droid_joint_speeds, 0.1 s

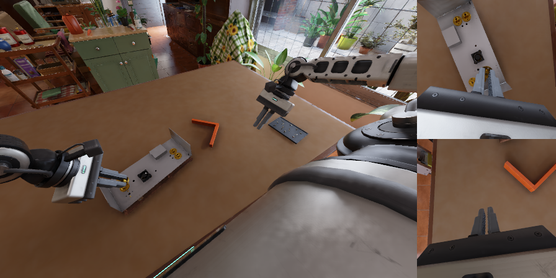R joints 47 96 -65 100 -57 72 -105, 322 -411 99, 0 51 -86, 99 15 8, 7. L joints 50 41 -56 119 -103 86 -47, 370 76 104, -1 -42 -91, -92 36 -16, 10. Torso joints 363. Base. Head -33 50. Camera 104 -42 472, 54 -35 -77, -55 -84 0

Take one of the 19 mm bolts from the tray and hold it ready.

[0.20, 0.20, -0.25, -0.19, -0.51, 0.02, -0.59, 0.92, 0.40, -0.26, -0.48, -0.09, -0.19, 0.49, -1.19, 1.00, -0.014, 0.000, 0.000, 0.00, 0.00, 0.00]
